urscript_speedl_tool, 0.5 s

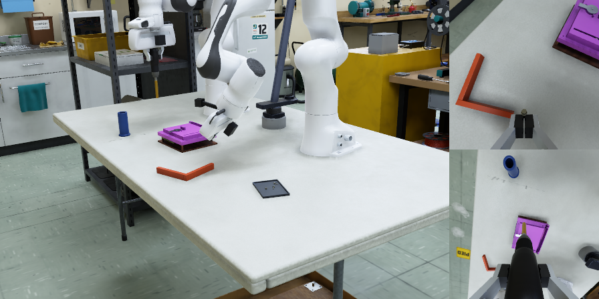R -274 230 1884, 0 100 0, 66 0 75, 34. L -60 450 1550, -52 82 26, 44 0 90, 2. Camera 555, -1 31 95, 100 4 0

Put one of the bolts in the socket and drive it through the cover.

speedl(in_tool([0.000, 0.000, 0.000, 0.00, 0.00, 0.00]), a=5) # right
rq_move(178) # right
speedl(in_tool([0.184, 0.101, 0.118, -0.55, 0.51, 0.57]), a=5) # left
rq_move(255) # left
